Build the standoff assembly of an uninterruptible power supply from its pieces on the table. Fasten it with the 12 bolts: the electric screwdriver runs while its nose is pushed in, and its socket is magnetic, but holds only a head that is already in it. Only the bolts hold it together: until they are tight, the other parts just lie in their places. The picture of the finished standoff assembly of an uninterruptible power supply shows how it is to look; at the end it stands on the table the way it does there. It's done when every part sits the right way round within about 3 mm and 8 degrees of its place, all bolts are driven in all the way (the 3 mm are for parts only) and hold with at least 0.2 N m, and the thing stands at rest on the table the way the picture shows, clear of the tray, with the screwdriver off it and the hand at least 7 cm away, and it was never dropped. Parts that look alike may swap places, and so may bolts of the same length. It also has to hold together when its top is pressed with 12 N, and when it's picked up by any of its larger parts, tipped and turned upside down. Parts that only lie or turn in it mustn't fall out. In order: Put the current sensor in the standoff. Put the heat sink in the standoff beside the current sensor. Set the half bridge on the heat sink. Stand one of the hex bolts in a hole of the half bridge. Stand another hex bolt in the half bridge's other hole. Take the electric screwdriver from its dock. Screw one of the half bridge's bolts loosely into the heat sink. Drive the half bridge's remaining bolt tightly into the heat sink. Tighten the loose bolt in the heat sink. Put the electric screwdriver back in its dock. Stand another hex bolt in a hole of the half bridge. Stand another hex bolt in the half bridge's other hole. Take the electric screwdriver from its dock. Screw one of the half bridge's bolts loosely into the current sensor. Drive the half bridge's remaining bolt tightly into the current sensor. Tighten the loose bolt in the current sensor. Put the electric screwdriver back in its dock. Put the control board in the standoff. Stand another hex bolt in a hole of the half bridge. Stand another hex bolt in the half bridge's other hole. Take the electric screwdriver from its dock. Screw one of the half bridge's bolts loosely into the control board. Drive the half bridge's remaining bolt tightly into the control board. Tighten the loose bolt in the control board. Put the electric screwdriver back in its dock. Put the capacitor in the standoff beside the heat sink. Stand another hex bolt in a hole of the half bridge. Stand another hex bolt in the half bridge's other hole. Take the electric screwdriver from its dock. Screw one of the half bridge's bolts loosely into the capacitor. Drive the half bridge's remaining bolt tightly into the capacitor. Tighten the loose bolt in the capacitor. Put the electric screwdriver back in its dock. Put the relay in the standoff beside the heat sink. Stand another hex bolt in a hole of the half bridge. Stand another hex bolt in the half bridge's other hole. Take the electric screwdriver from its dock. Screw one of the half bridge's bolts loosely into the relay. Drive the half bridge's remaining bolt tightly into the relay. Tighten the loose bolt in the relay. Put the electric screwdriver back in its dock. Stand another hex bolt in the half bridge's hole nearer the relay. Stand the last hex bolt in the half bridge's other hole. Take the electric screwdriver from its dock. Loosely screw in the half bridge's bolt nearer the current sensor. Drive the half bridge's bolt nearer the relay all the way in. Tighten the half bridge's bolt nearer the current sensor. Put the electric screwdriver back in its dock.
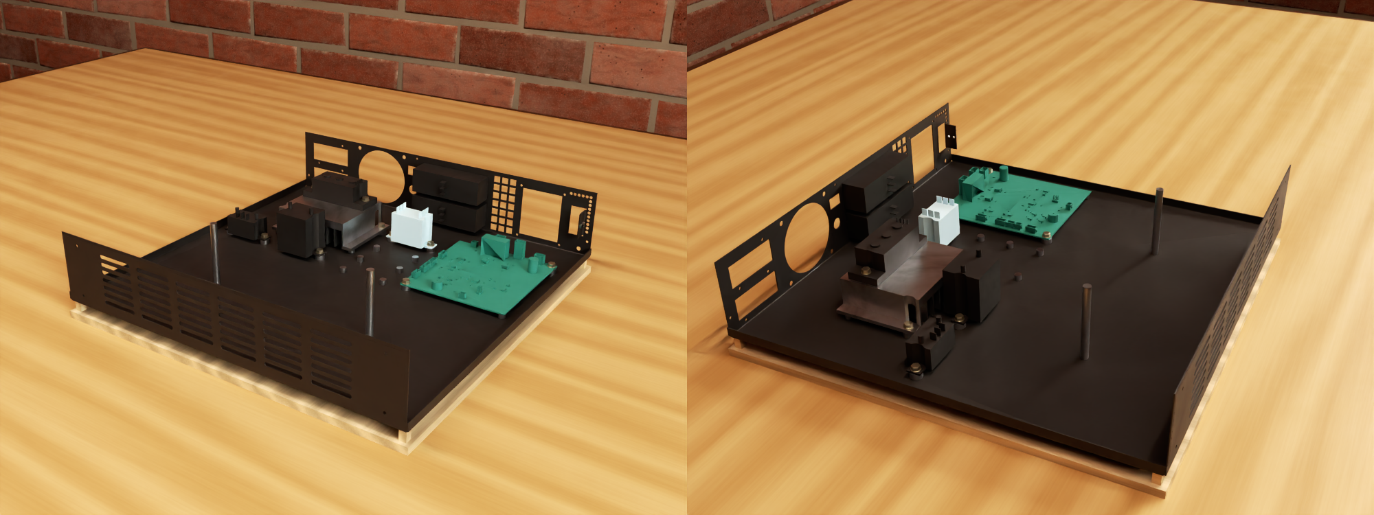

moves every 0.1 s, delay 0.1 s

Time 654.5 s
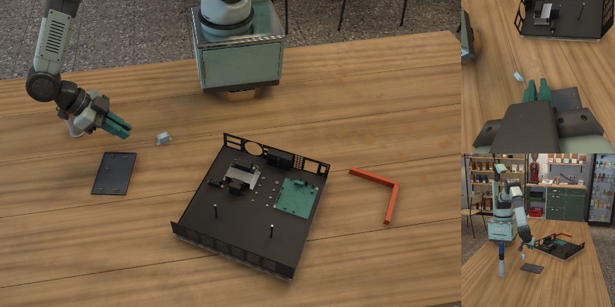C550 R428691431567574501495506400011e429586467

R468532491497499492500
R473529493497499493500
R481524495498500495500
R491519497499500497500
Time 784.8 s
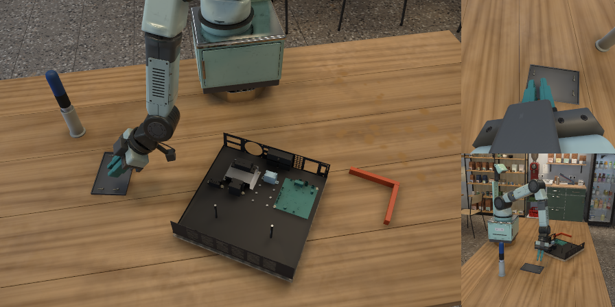C550 R419706413433574495477485596012e473585438

R475507492490517510500
R484510495493510506500
R492510497496505503500
R497506499
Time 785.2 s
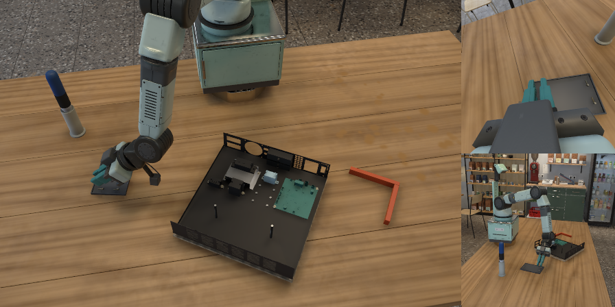C550 R408709409423564504505499600012e471596434

hold
hold
hold
hold
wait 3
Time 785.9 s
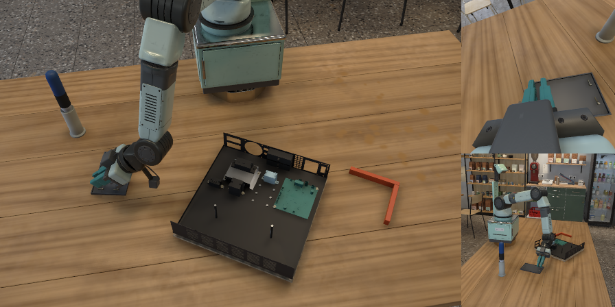C550 R407710409423564504506500600012e471598433

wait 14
R500502500500499500500
R501504500500497500500
R501505500500495500500
R500505500500494500500
R500505501500494500500
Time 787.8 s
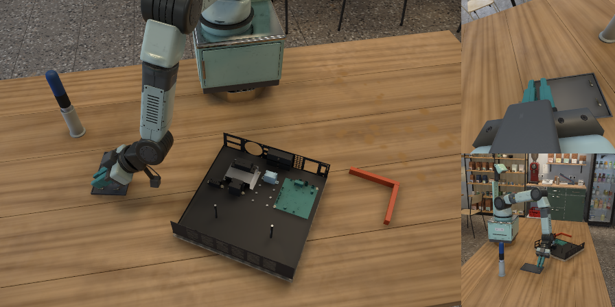C550 R408712409423564501501500600012e471599433

R500505500500495500500
R500505500500495500500
R500505501500495500500
R500505501500496500500
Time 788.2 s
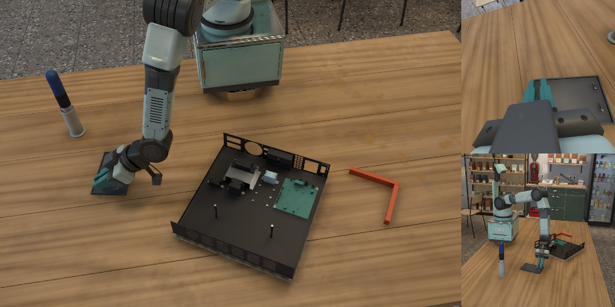C550 R408714409423564495493500600012e472600432

R500505500
R500504500
R500504500
hold
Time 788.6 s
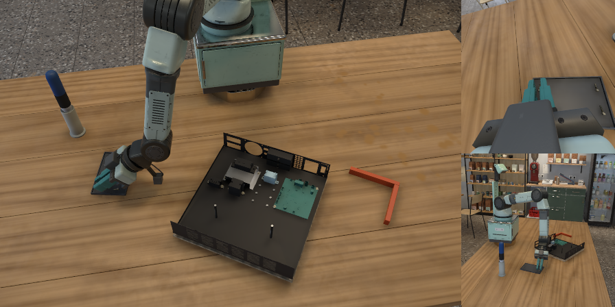C550 R408716410423564492489500599012e472601432

R500501501
hold
R500500501
R500501501
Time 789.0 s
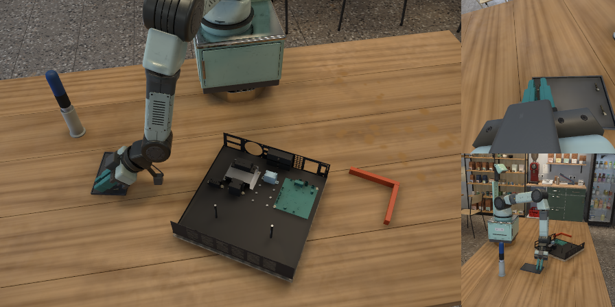C550 R408717410423564492489500599012e472602432

R500503501
R500504500
R500504500
R500503500
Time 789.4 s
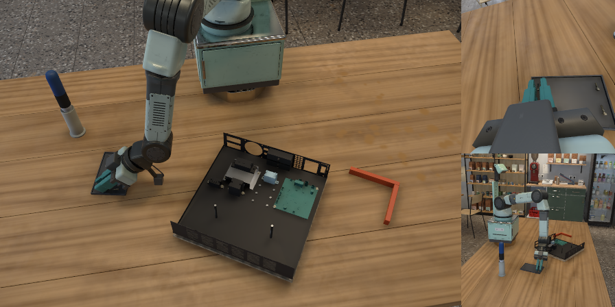C550 R408718410423564492490500599012e471603432

R500500500
hold
R500500500
hold
